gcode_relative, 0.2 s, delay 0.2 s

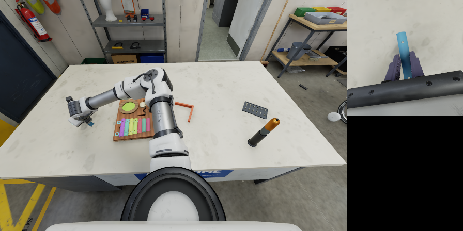R 674 504 69, 35 49 -80, 86 -51 6, 21. Base. Head 0 52. Camera 245 0 653, 62 0 -79, 0 -100 0

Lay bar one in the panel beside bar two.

G91 G1 X-5.1 Y-26.3 Z3.6 A-0.5 B-1.0 C-7.9 S15.2
